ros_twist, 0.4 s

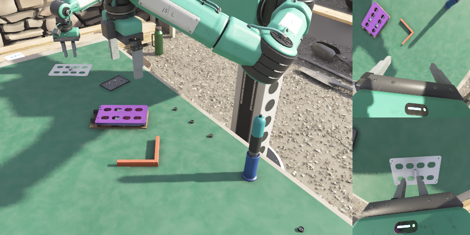R 565 -555 846, 0 1 -100, 87 -49 -1, 30. L 654 214 1150, -1 0 -100, 0 100 0, 110. Base. Camera 975 886 1527, -46 -66 -59, -82 57 0

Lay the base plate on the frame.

right_twist: {linear: {x: 0.014, y: -0.037, z: -0.099}, angular: {x: -0.01, y: 0.00, z: -0.24}}
right_gripper: {position: 0.030}
left_twist: {linear: {x: 0.000, y: 0.000, z: 0.000}, angular: {x: 0.00, y: 0.00, z: 0.00}}
left_gripper: {position: 0.110}
cmd_vel: {linear: {x: 0.000, y: 0.000}, angular: {z: 0.000}}
